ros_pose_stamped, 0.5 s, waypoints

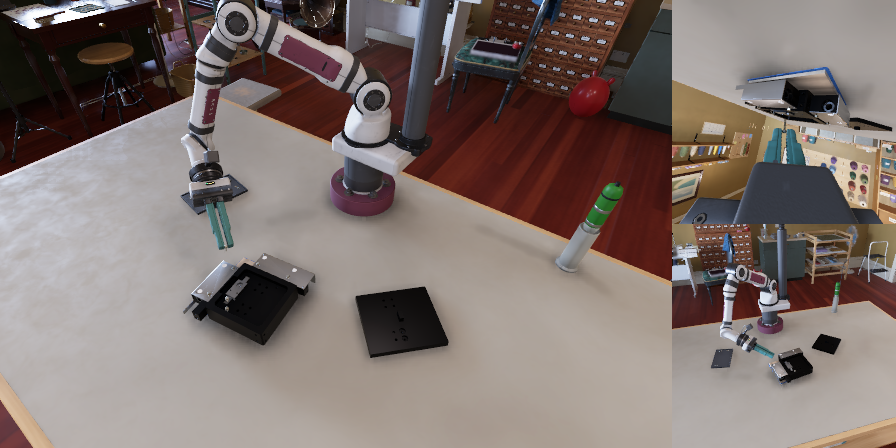R 390 -75 93, 47 78 -41, -88 46 -12, 6. Camera 693 424 652, -59 -43 -68, -60 80 1
pose: {position: {x: 0.3903, y: -0.0754, z: 0.0926}, orientation: {x: -0.461, y: 0.703, z: 0.237, w: 0.488}}
gripper: {position: 0.0060}

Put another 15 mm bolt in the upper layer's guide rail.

pose: {position: {x: 0.4220, y: -0.0104, z: 0.0829}, orientation: {x: -0.328, y: 0.682, z: 0.286, w: 0.588}}
gripper: {position: 0.0000}
